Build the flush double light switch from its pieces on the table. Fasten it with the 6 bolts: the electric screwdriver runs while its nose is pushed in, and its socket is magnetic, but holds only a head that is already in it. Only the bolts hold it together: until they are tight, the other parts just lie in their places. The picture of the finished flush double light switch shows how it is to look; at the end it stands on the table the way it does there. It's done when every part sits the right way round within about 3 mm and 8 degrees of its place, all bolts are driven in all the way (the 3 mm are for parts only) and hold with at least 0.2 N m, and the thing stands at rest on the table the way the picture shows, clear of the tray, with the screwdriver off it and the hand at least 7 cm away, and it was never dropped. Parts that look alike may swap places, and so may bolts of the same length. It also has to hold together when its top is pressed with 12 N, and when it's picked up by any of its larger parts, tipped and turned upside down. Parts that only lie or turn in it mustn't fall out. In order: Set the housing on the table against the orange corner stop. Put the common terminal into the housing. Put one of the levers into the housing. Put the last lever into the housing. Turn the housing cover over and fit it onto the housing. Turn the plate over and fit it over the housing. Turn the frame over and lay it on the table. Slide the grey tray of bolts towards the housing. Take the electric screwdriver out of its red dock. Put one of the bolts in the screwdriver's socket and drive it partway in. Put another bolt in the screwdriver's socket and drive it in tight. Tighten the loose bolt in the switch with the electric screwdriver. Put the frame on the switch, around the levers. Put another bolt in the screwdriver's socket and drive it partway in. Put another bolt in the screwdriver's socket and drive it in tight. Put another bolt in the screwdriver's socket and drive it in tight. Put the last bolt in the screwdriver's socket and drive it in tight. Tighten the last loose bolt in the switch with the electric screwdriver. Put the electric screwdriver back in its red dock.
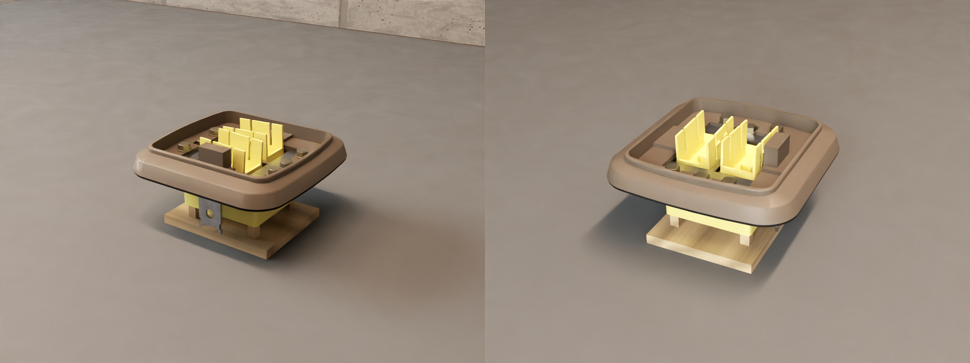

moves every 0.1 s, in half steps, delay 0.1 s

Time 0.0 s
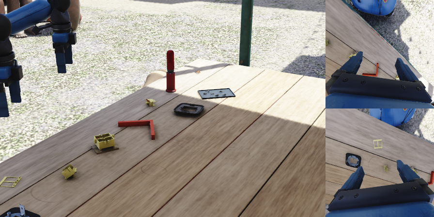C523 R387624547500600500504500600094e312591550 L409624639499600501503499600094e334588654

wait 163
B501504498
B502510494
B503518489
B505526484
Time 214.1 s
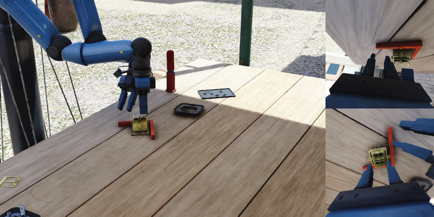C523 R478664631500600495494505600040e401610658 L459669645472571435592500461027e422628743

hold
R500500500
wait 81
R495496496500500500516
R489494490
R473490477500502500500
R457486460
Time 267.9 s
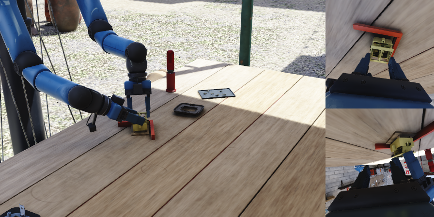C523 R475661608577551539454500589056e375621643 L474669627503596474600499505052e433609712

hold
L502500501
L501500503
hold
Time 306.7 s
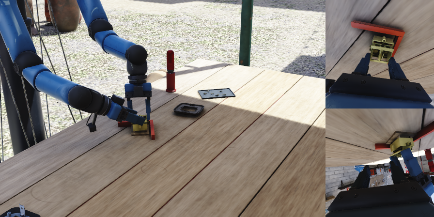C523 R475661608577551539454500589056e375621643 L474671626502596472600499506052e433608712

L500498504
hold
L498500504
L500500504
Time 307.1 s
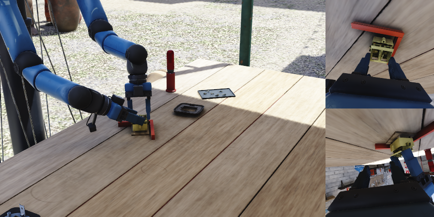C523 R475661608577551539454500589056e375621643 L474670626502596472600499506052e433609712

L500500504
L500498504
L500498504
L498498504
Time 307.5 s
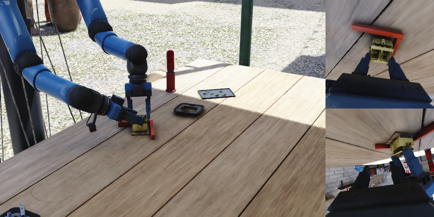C523 R475661608577551539454500589056e375621643 L474670627503596472600499506052e432609713

L498500504
hold
L500500500
L498500499
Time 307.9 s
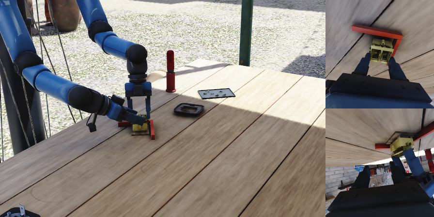C523 R475661608577551539455500589056e375621643 L474670628502596472600499506052e432610713

L499500497
hold
L499500497
hold
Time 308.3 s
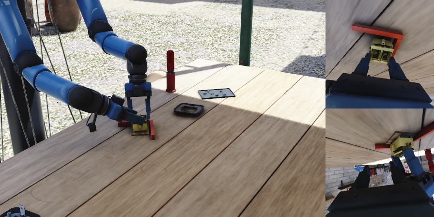C523 R475661608577551539454500589056e375621643 L474671627502596472600499506052e432610713

hold
hold
L500500500
hold
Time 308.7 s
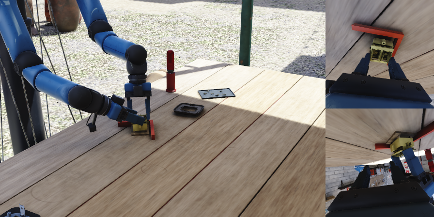C523 R475661608577551539455500589056e375621643 L474671627502596472600499506052e432609713

hold
hold
hold
hold
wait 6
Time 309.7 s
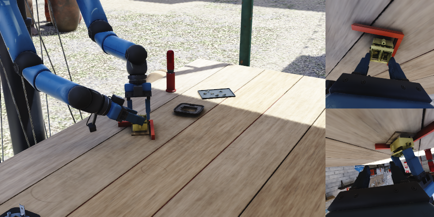C523 R475661608577551539454500589056e375621643 L474671627502596472600499506052e432609713

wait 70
L501498503
hold
L500498504
hold
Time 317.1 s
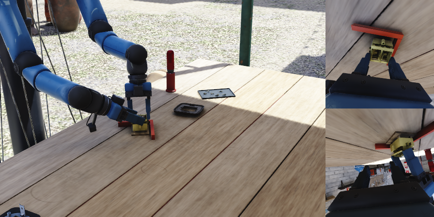C523 R475661608577551539454500589056e375621643 L474671627502596472600499506052e432610713

L498500504
hold
hold
L500498500
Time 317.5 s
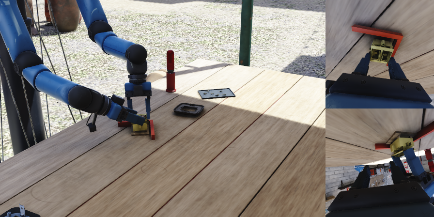C523 R475661608577551539455500589056e375621643 L474671628502596472600499506052e432610714

hold
hold
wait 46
L501500503
hold
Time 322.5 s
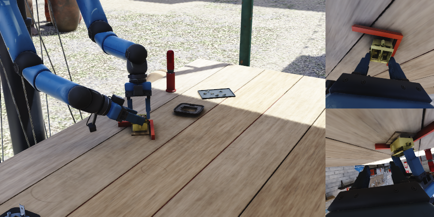C523 R475661608577551539454500589056e375621643 L474670628502596472600499506052e432610714

hold
L499498502
hold
hold
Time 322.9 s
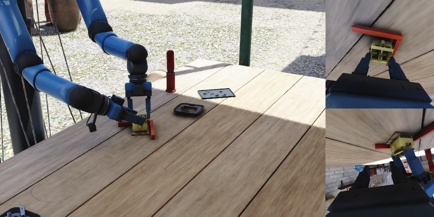C523 R475661608577551539455500589056e375621643 L474670628502596472600499506052e432610714

hold
L498500499
L499500497
hold
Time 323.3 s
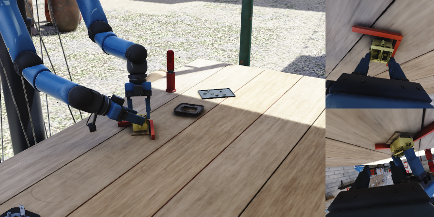C523 R475661608577551539454500589056e375621643 L474671628502596472600499506052e432610714

L499500497
L499502497
L499500497
L499500497
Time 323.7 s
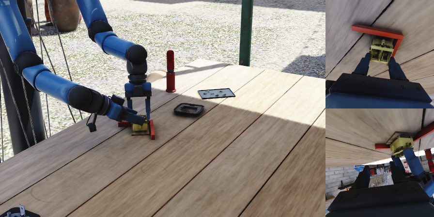C523 R475661608577551539454500589056e375621643 L474671628502596472600499506052e432610713

L501500498
hold
L500500500
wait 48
L502502501
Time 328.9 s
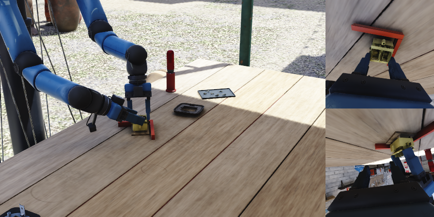C523 R475661608577551539454500589056e375621643 L474671627502596472600499506052e432609713

L502504501
L502506501
L500506500
L499504502
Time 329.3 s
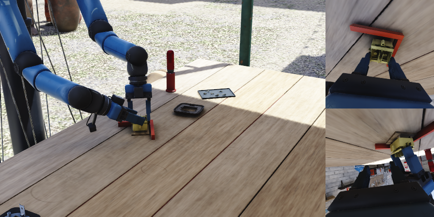C523 R475661608577551539454500589056e375621643 L474672627502596472600499506052e433609713

L499502502
L497502501
hold
hold
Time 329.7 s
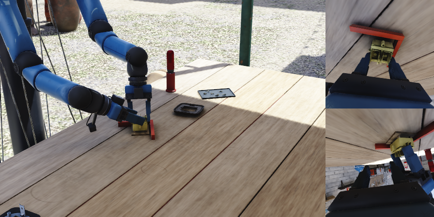C523 R475661608577551539454500589056e375621643 L474673627502596472600499506052e433609713

hold
hold
hold
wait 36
L500502500499500502514
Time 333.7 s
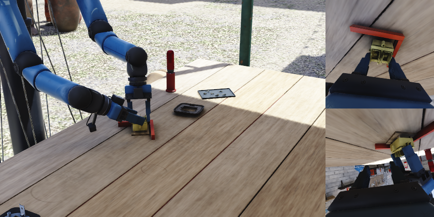C523 R475661608577551539454500589056e375621643 L474673627502596472600499506052e432609713

L500502500499500502509
L500502500500500500500
hold
hold
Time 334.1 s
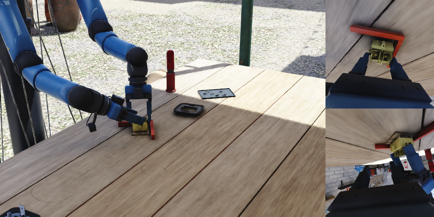C523 R475661608577551539455500589056e375621643 L474673628502596472600500506066e433609713

hold
L500498500
L501492503
L500484504
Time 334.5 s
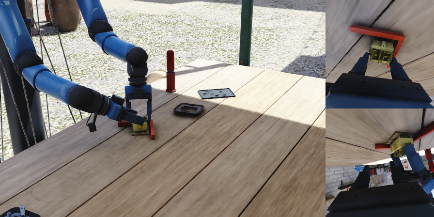C523 R475661608577551539455500589056e375621643 L474673628502596472600500506061e433609713

L499476506
L498472508
L500474509
L501478507
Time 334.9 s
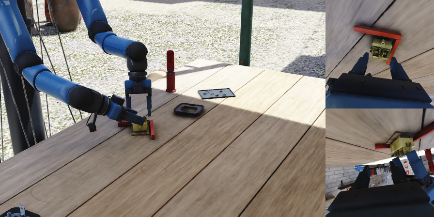C523 R475661608577551539454500589056e375621643 L474667629502596472600500506061e432611715

L501488503
L500496500
hold
hold
hold
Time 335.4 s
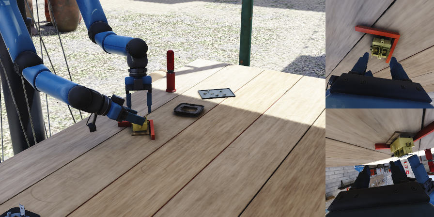C523 R475661608577551539455500589056e375621643 L474665630502596472600500506061e432611715

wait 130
L500498500
L498488499
L498474499
L500458500
L500450500
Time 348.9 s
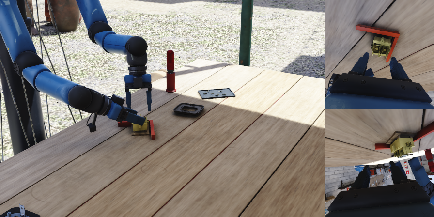C523 R475661608577551539454500589056e375621643 L474662630502596472600500506061e432611715

L500456500
L500468500
L500484500
hold
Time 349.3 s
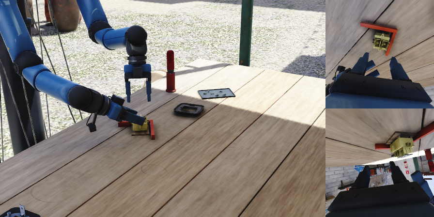C523 R475661608577551539454500589056e375621643 L474653629502596472600500506061e433610714

hold
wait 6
B500499500
B500492500
B500480500
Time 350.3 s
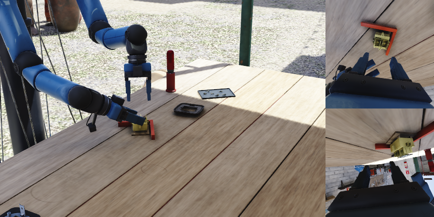C523 R475661608577551539455500589056e375621642 L474653629502596472600500506061e432610714

B500467500
L493500492 B500458500
B500453499
B500451499
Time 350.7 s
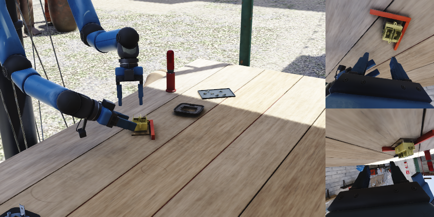C523 R466661595577551539455500589056e368621632 L465653616502596472600500506061e425610703

B500455500
B500462501
B499472500
B499483500
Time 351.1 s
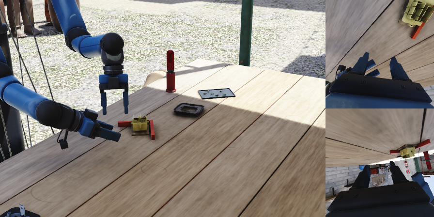C523 R455661577577550539455500589056e355621612 L454653599502596472600500506061e413610684

hold
hold
hold
hold
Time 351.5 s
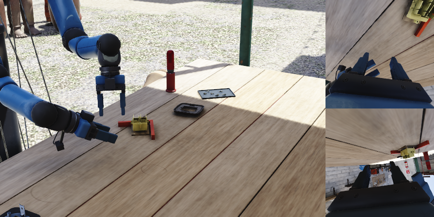C523 R454661577577551539455500589056e354621611 L453653598502596472600500506061e412610683

hold
hold
hold
hold
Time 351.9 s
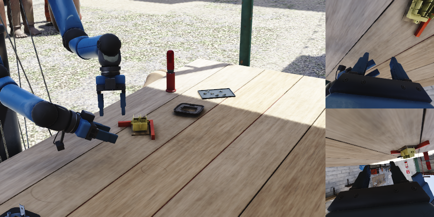C523 R454661576577551539455500589056e354621611 L453653598502596472600500506061e412610683

hold
hold
hold
hold
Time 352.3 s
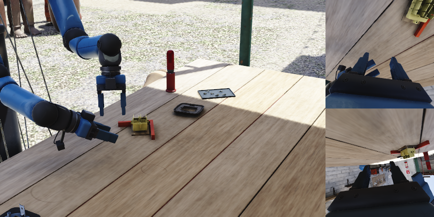C523 R454661577577551539455500589056e354621611 L454653598502596472600500506061e412610683

hold
hold
hold
hold
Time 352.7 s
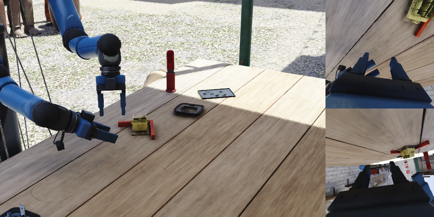C523 R454661577577551539455500589056e354621611 L453653598502596472600500506061e412610683

hold
hold
R495500496500502500526
R490500489499504502500
R478500472500510504500
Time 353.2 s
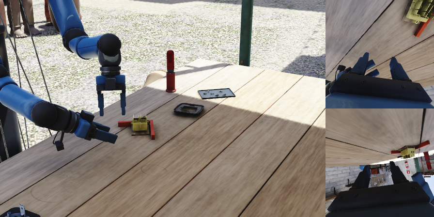C523 R454661576577551538455500590056e354621611 L453653598502596472600500506061e412610683

R462502454501518507500
R450504437500522509500
R437504422500528509500
R432504413499530511500
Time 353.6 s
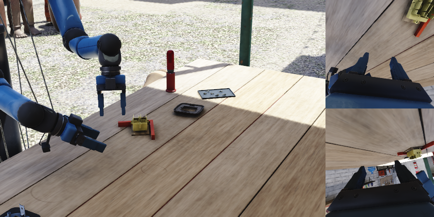C523 R445661564579555527469498595082e350623611 L453653598502596472600500506061e412610683

R431506415501530512500
R431504415501532512500
R429506414499532513500
R427504415499530513500
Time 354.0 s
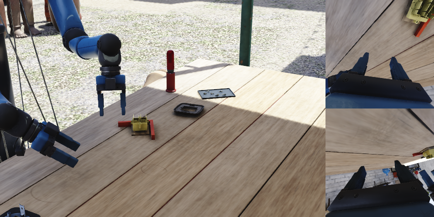C523 R429663545578562508493496600082e344624610 L453653598502596472600500506061e412610683

R427502415501530512500
R429500416501532512500
R429502416499532513500
R428504418499530513500
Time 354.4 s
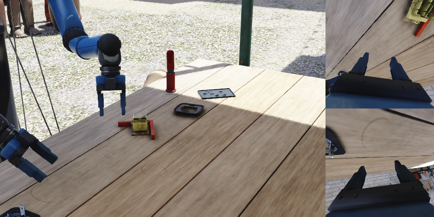C523 R410663524571569488520496598082e339623605 L453653598502596472600500506061e412610683

R427504415501530512500
R430502417499530511500
R435504426499528511500
R446506440500524509500
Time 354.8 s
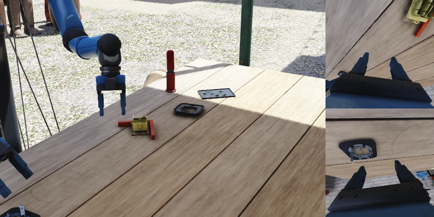C523 R397664508562574475539498592082e337620600 L453653598502596472600500506061e412610683

R466504460499516506500
R481502478500508504500
R493500492501504503500
R498498499499502502500
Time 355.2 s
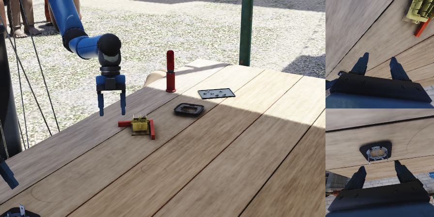C523 R390665500556577469549499587082e336618595 L453653598502596472600500506061e412610683

hold
hold
hold
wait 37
R503502499
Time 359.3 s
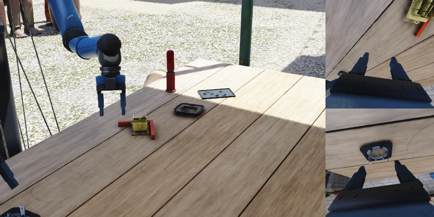C523 R390665500556577469549500587082e336618595 L453653598502596472600500506061e412610683

R506508496
R508516493
R511530490
R517540488
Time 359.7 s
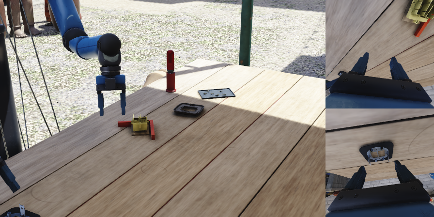C523 R392669498556577469549500587082e338616593 L453653598502596472600500506061e412610683

R520540485
R517534486
R514526489
R511518494
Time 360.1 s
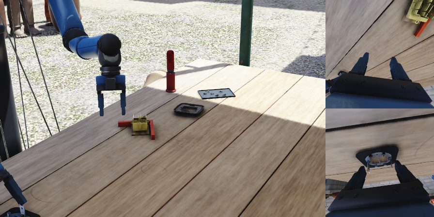C523 R396677495556577469549500587082e341611587 L453653598502596472600500506061e412610683

R510510498
R507506499
R503502499
R501500498
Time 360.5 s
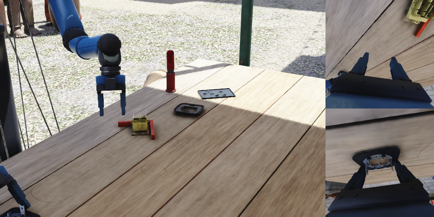C523 R397679495556577469549500587082e342610586 L453653598502596472600500506061e412610683

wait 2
R500498500500500500460
R500498500500500500460
R500498500500500500460
hold
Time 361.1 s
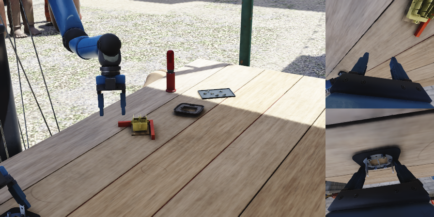C523 R397679495556577469549500587082e342609585 L453653598502596472600500506061e412610683

hold
R499500502500500500460
R499498502500500500490
R499494502500500500490
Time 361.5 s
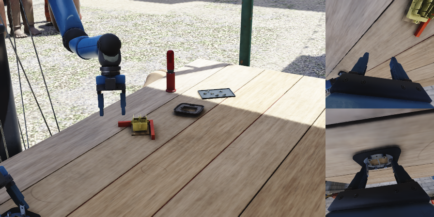C523 R397679495556577469549500587070e342609585 L453653598502596472600500506061e412610683

R500486500500500500490
R500472500
R500458500
R500456500
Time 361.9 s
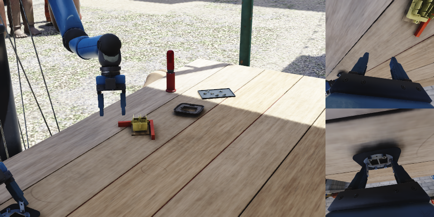C523 R397673495555577469549500587070e341611587 L453653598502596472600500506061e412610683

R500464500
R500476500
R500486500
hold
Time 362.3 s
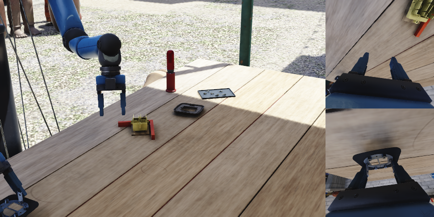C523 R397668495555577469549500587070e341612588 L453653598502596472600500506061e412610683

hold
hold
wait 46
R500496504502500496500 L498498504499498502460
R502494510507504494500 L498498510498494508460
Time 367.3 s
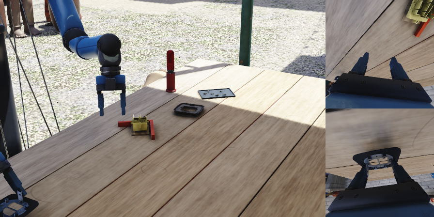C523 R398668495556577469549500587070e341612588 L453653598502596472600500506061e412610683

R506494520514510489500 L494498522499490517460
R510492535524514482500 L492498532498482528500
R511490547532518478500 L488498536496476538467
R517488554540522475500 L483496536494472546500
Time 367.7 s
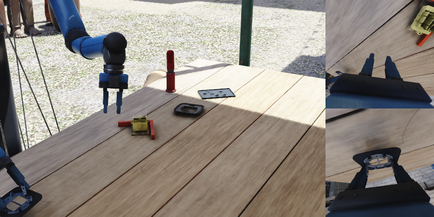C523 R399666502562574476557478579070e339615592 L451653604486594469596520519021e414613687

R519490559546524473500 L482494534493470548500
R516490560548524473500 L482492529493468548500
R515488558547522475500 L480494528494468550500
R515486558548522478500 L482492525494468550500
